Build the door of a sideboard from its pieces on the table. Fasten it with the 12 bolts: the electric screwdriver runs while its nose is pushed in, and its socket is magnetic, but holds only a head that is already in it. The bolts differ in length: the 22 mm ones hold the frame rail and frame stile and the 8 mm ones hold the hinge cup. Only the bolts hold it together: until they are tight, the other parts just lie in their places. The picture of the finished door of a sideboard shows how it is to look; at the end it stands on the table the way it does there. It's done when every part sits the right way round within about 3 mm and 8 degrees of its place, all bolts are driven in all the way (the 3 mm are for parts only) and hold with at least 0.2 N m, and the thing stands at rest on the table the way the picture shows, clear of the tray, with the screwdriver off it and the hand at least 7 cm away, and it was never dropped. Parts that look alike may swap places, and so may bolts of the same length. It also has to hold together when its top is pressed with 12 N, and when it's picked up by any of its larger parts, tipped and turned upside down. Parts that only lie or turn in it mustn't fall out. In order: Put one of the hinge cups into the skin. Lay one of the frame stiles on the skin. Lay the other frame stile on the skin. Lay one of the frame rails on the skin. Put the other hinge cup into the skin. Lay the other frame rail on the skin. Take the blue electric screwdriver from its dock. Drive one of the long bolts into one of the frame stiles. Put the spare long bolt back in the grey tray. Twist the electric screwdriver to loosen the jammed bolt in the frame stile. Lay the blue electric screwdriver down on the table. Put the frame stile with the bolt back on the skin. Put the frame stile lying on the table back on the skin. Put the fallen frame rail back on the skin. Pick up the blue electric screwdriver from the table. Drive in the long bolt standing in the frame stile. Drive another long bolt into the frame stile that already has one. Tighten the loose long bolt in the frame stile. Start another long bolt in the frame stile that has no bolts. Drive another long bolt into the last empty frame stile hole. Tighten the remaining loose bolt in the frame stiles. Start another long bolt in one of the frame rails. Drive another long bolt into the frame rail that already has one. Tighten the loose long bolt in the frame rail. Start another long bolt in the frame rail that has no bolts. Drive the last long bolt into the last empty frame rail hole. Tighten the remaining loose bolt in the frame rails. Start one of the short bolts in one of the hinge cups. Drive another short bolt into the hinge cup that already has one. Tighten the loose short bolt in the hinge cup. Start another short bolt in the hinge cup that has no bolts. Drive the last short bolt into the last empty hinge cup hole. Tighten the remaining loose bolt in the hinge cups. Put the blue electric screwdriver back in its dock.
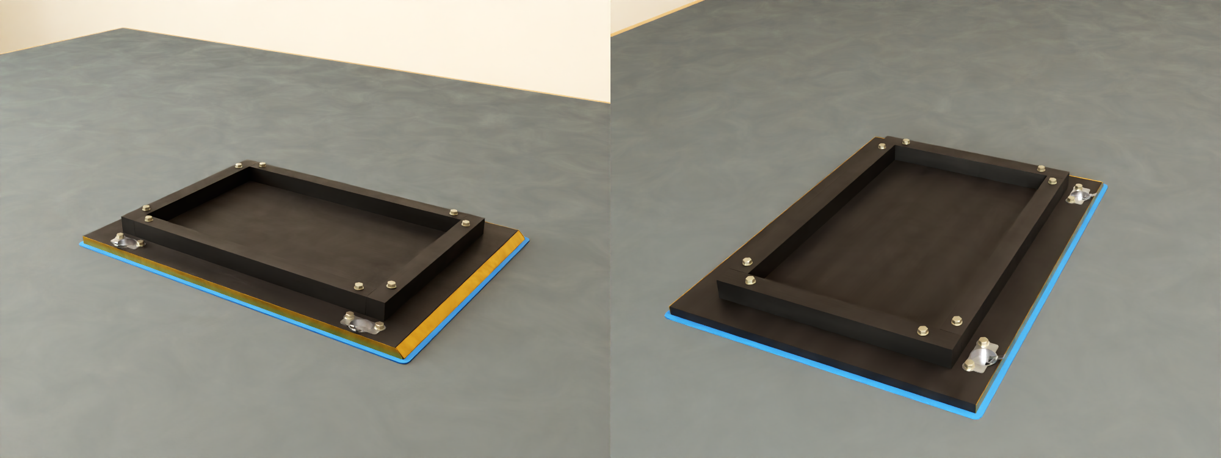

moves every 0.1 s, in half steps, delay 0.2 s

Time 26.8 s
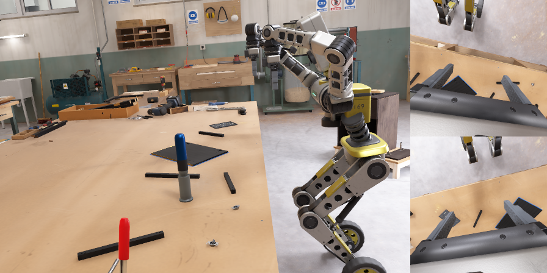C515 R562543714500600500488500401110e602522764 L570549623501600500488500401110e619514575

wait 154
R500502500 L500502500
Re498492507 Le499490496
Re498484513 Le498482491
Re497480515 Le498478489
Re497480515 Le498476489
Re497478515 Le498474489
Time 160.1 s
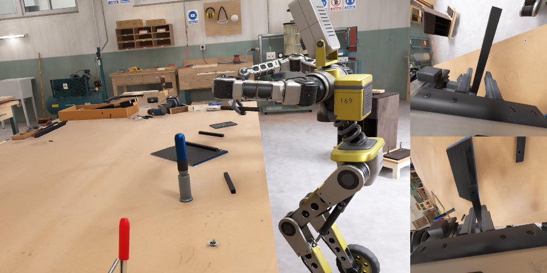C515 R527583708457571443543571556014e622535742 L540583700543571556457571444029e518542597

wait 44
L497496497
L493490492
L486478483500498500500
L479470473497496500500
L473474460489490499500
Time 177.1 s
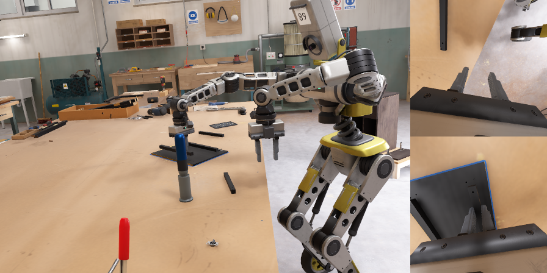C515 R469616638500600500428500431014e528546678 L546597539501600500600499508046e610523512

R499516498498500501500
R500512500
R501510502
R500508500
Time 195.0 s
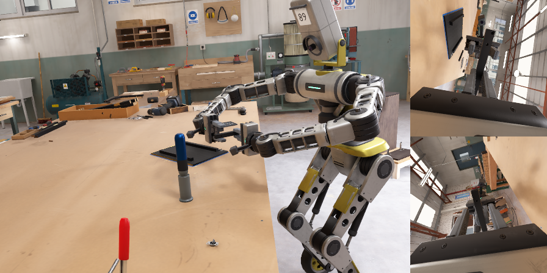C515 R513582579538500408500600500045e530564689 L524582581462500592500400500014e610564506

R504502489
R502502493
hold
hold
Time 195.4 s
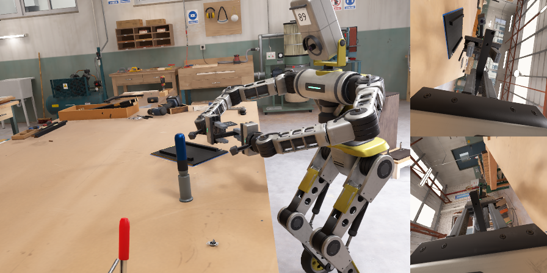C515 R514582576538500408500600500045e530564687 L524582581462500592500400500014e610564506

R500500500500500500460
R500500500500500500460
R500500500500500500476
hold
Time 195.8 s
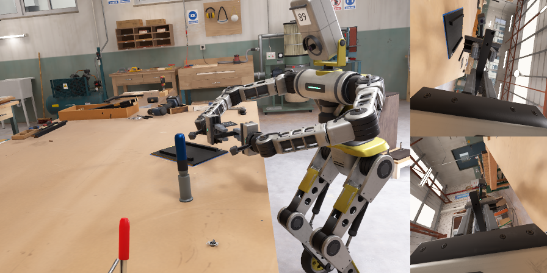C515 R514582576538500408500600500025e530565686 L524582581462500592500400500014e610564506

hold
hold
R500500500
hold
hold
hold
L500500500500500500531
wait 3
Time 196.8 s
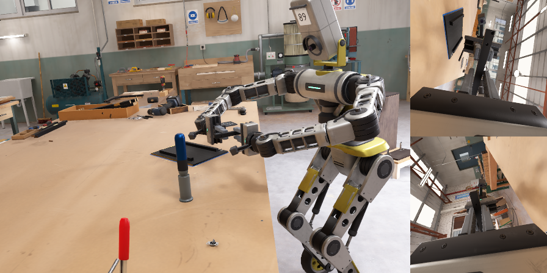C515 R514582576538500408500600500014e530564686 L524582581462500592500400500037e610564506

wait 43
L502500499
L505500490
L509498479
L520500462498500501500
L531504444491500502500
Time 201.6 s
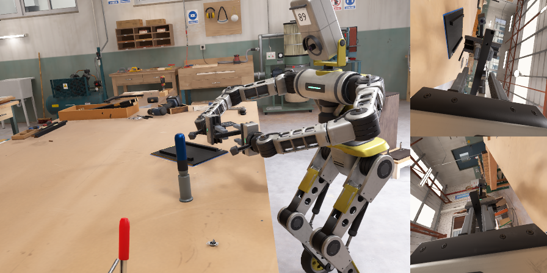C515 R514582576538500408500600500014e530564686 L524582581462500592500400500045e611564506

R495502510503506500500 L545512432476502505500
R487508522508516503500 L558516429458504507500
R473516545518532506500 L570518428444508509500e568434475
R460522564525548505500 L578522425435512511500
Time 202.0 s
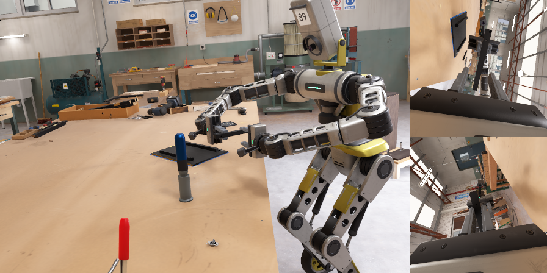C515 R514582576537501407500600501014e530564687 L531583570462507592502400508045e619561502

R450528583532558504500 L581524422430516511500
R446534594537562500500 L578528419428518509500
R446526594536562495500 L572522422433522505500
R451524587533558492500 L569520427439524503500
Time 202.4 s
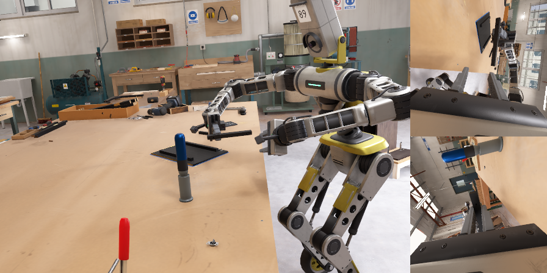C515 R506587589506518402500598518014e535557705 L547588554467544583511414550045e635548497

R456522578529552491500 L560518438448522500500
R463518567525544492500 L550516448456520498500
R469516559519536491500 L543512458463518497500
R469516556518534490500e512448490 L540510460466518498500
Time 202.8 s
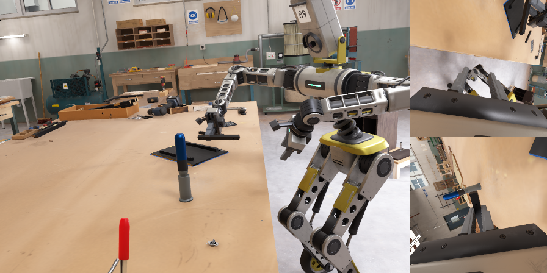C515 R496592607468541415516591538014e540540715 L561592539476576561524444579045e646543497

R469516559518536490500e513468497 L543510455465520496500e520494504
R468516567519542486500e512484505 L550508448461524494500
R469516572521544482500e509488508 L555506444457526493500
R469520583520550477500e507496508 L558512439457528490500
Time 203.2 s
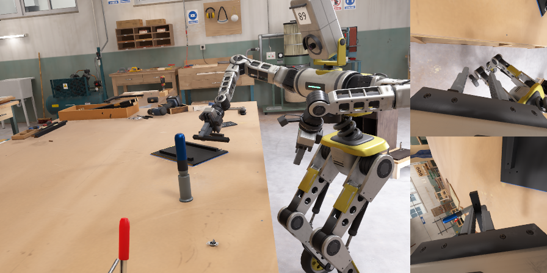C515 R490596620450554432533584543014e543529714 L571595529484590541534466587045e651543497

R465524597520560472500e504510510 L558512436454530487500
R461522608519566467500e501526513 L549508447461524489500
R462522609515566463500e496536511 L532504464474516491500
R464524608510568462500e492544507 L517502480486510493500
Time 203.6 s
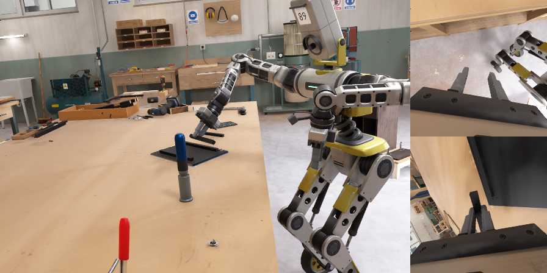C515 R482600638441571463561570536014e545529716 L583597517496599513551491585045e656543498

R464526608505568464500e487546501 L506500492
R465528607501568462500
R466526601497566463500
R469526596493566464500
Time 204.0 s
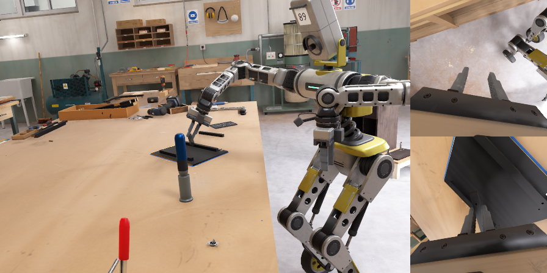C515 R475605661453588496588547504014e543537718 L587597512501600500558499581045e658543498

R470524597488566465500
R472520590485564468500
R474518580484558472500
R479512561486544481500
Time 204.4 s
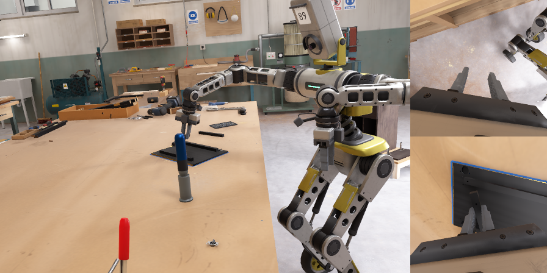C515 R469610679477597508590524463014e539541713 L587597512501600500558499581045e658543498

R486508542491530489500
R490504522496516495500
R497502508499506498500
hold
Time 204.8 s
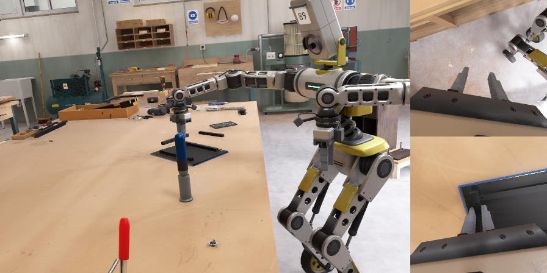C515 R464613695499600501571501429014e535546706 L587597512501600500558499581045e658543498

hold
hold
hold
hold
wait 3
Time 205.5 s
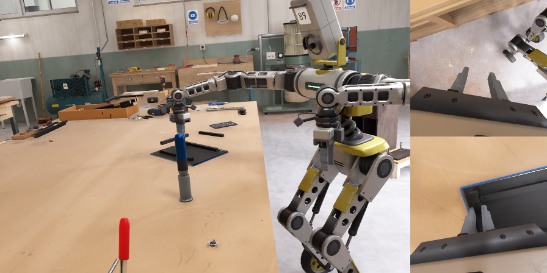C515 R463614696499600500569501428014e534547705 L587597512501600500558499581045e658543498

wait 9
R496500498
R492502494
R487504488
R481508482500498497500
R484512485
R491516489
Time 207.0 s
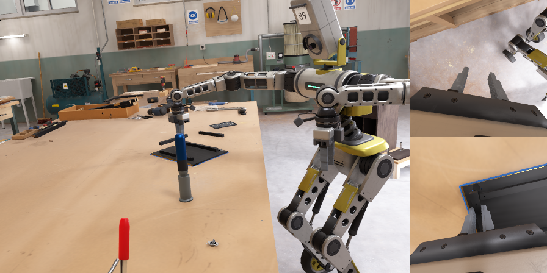C515 R462614696499600500569500427014e533548702 L587597512501600500558499581045e658543498

R496516498
R499518498
R502516499
R502514499
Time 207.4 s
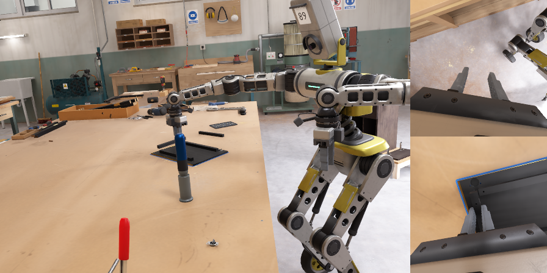C515 R459617693501600500569500428014e530552695 L587597512501600500558499581045e658543498

R503514500
R503514500
R503510500
R503508500
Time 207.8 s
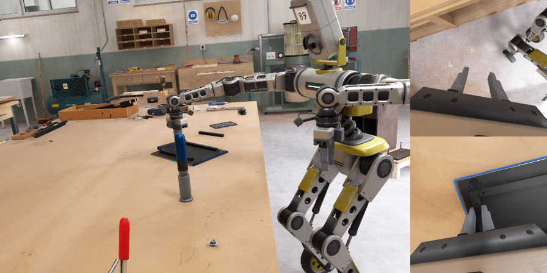C515 R459620693500600500569500428014e531553695 L587597512501600500558499581045e658543498

R502508499
R502510499
R502512499
hold
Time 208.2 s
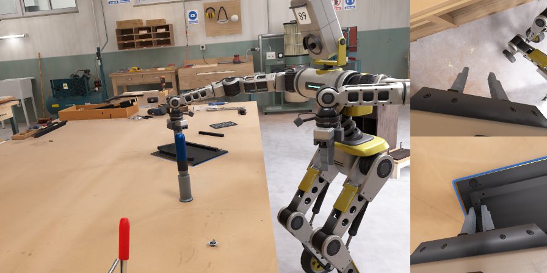C515 R460621693500600500569500428014e531554695 L587597512501600500558499581045e658543498

hold
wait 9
R499510498
R497510497
hold
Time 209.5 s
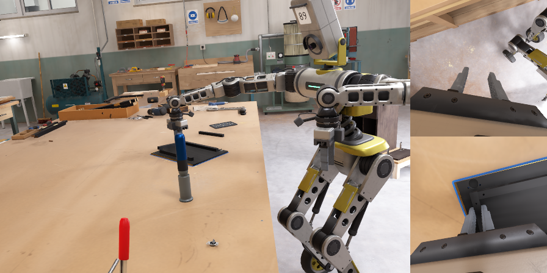C515 R460621693500600500569500428014e531554695 L588597512501600500558499581045e658543498

R498512494
hold
R496512493500498500500
hold
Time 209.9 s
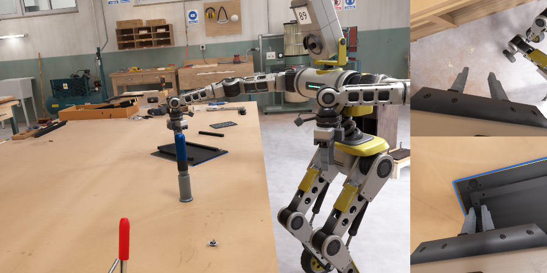C515 R460621693500600500569500428014e530554694 L588597512501600500558499581045e658543498

hold
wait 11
R496512493498498501500
hold
hold
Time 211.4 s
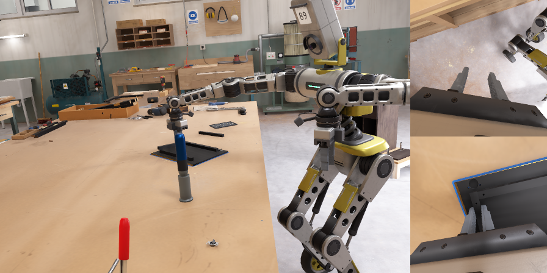C515 R460621693501600501569500428014e530554693 L588597512501600500558499581045e658543498

R493512492
hold
R494510490
hold
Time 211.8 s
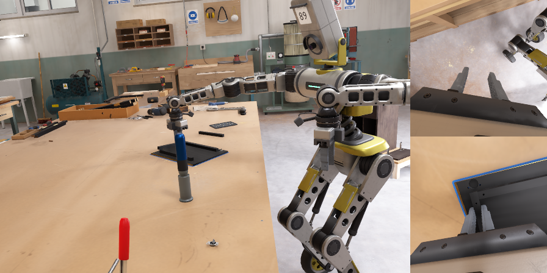C515 R460621693501600501569500428014e530555693 L588597512501600500558499581045e658543498

hold
hold
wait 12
R491510489498496501500
hold
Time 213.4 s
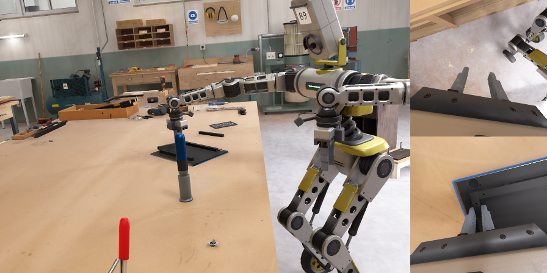C515 R460621693501600501569500428014e530555693 L588597512501600500558499581045e658543498

hold
R490510488
hold
hold
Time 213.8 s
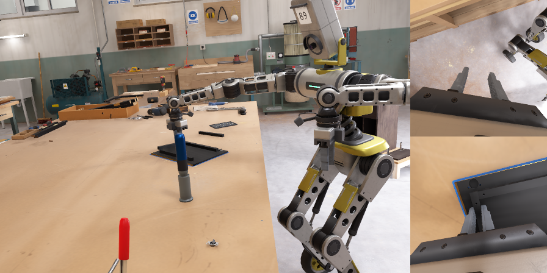C515 R460621693501600501570500428014e530555691 L588597512501600500558499581045e658543498

hold
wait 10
R488510486
hold
hold
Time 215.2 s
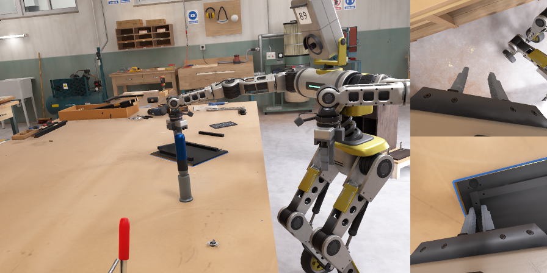C515 R460621693502600501570500428014e530555691 L588597512501600500558499581045e658543498

R487510485
hold
L497502500
R485510486
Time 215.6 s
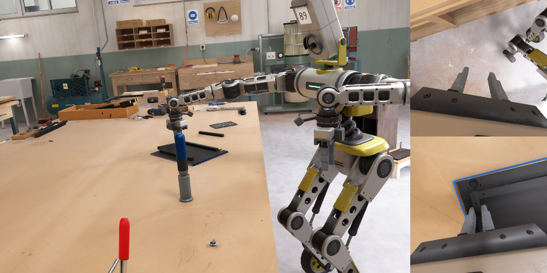C515 R460621693502600501570500428014e529556690 L588597512501600500558499581045e658543498

hold
hold
hold
hold
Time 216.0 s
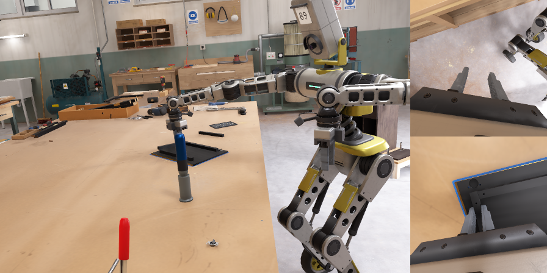C515 R460622693503600502570499428014e529557688 L588597512501600500558499581045e658543498

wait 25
R487510485
hold
hold
hold
hold
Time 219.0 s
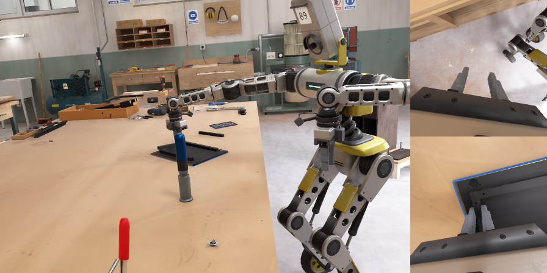C515 R459622693502600502569500428014e529556688 L588597512501600500558499581045e658543498

hold
hold
hold
hold
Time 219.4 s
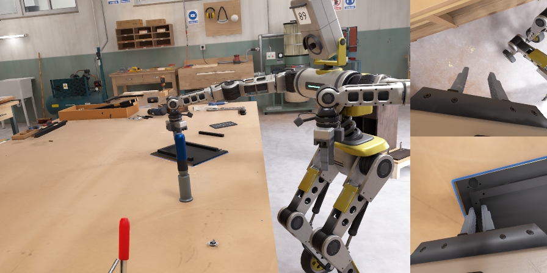C515 R459623692502600502570500428014e529557688 L588597512501600500558499581045e658543498

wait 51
R490502488
hold
R489502491
R491502492497498503500
R492504494
R495504494500500503500
R496504495
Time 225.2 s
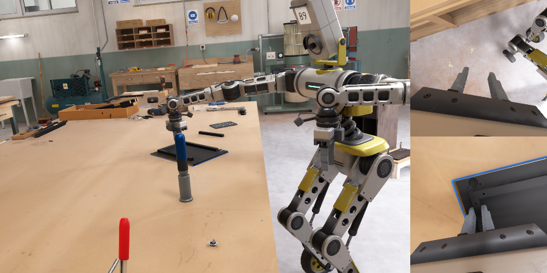C515 R459623692502600501570499428014e529557687 L588597512501600500558499581045e658543498

R497504497
R499504498500500500500
hold
hold
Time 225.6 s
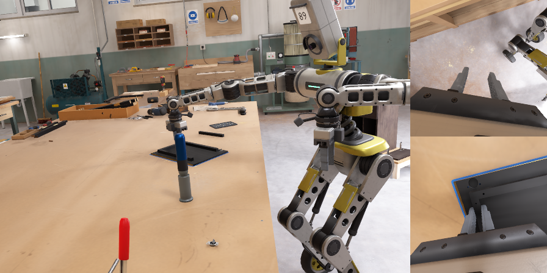C515 R459623692502600502569500428014e529556689 L587597512501600500558499582045e658543498

hold
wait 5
R500502500498500501520
hold
R497496500
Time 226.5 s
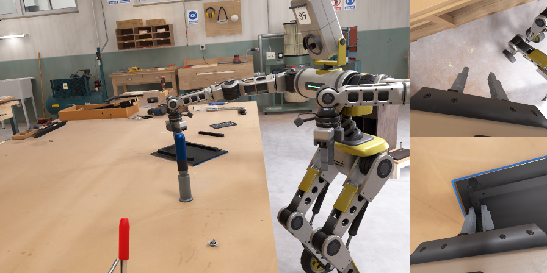C515 R459623692502600502569500428014e529557688 L587597512501600500558499581045e658543498

R499486498
R500474497
R501458502
R501446502
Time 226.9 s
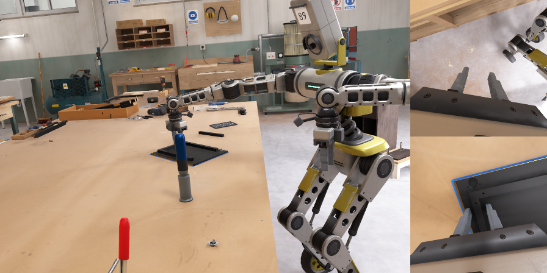C515 R459622692502600502569500428034e529556690 L587597512501600500558499581045e658543498

R500442503
R498448501
R498464501
R500480500
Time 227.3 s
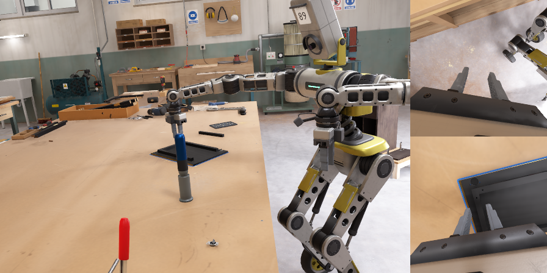C515 R459611692502600502569500428034e530550694 L587597512501600500558499581045e658543498

hold
hold
hold
R500500500
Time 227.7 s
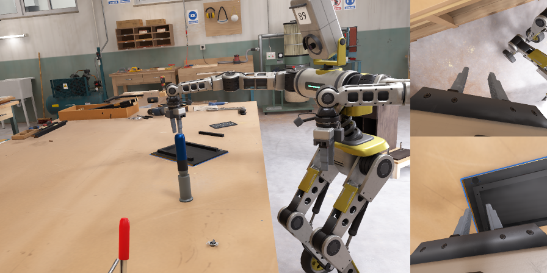C515 R459606692502600502569500428034e530547694 L587597512501600500558499581045e658543498

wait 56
R503500497
R511500491500508500500e506486516
R520498483500522500500 Le500504500
R536494469500540500500e522472553
R550490454500556503500
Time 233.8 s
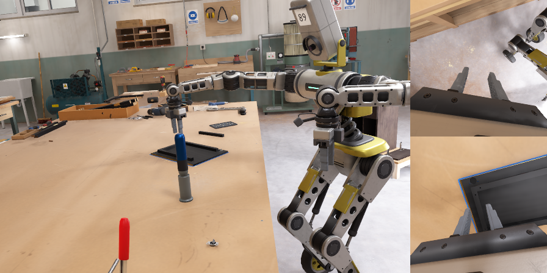C515 R460606691502600502566500425034e531546695 L587597512501600500558499581045e658544498

R560492448501566502500
R565486441500572500500
R568486438500576500500
R571486438500578500500e521478527
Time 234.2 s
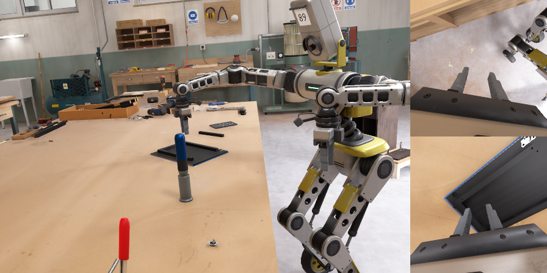C515 R471604681501600502530501405034e536540707 L587597512501600500558499581045e658544498

R573486437500576500500
R571486436498576501500
R568490438498576501500
R568490441500576500500e506480500
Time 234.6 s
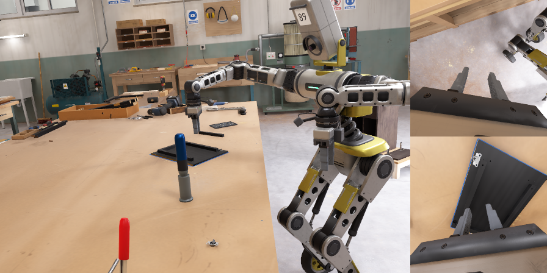C515 R486601668501600501475501403034e541536713 L587597512501600500558499581045e658544498

R570490440500576500500
R568490438500576500500
R562492446497568500500
R550494457497558500500
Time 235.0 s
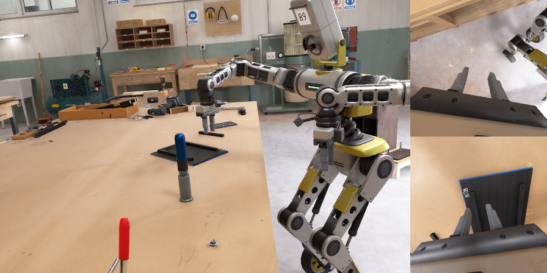C515 R501599655500600501428500431034e542532714 L587597512501600500558499581045e658544498

R536494471499542498500e498484489
R522496483500524500500
R510498494500510500500
R502500499
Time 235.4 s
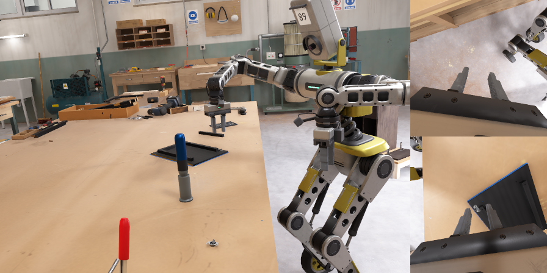C515 R511598647500600500408500462034e541529712 L587597512501600500558499581045e658543498

hold
hold
hold
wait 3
B500500502
